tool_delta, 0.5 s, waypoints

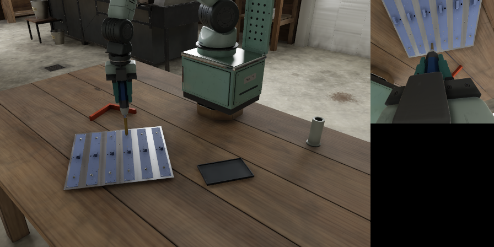R -206 454 998, -1 100 -1, -98 -1 -17, 31. Camera 609, 0 48 88, 100 0 0

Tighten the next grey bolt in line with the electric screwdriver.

R501502491502499501469
